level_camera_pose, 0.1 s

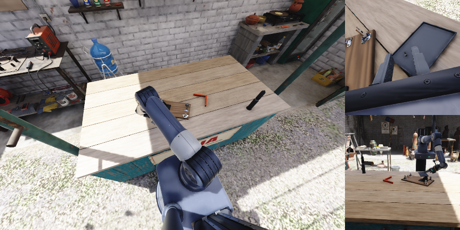R -42 789 478, 86 47 -17, -20 0 -98, 36. Base. Camera 1604, 0 82 57, 100 0 0
R490697370586547483480500402036 B500500500

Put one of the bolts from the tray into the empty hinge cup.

R491699369587546483481500402036
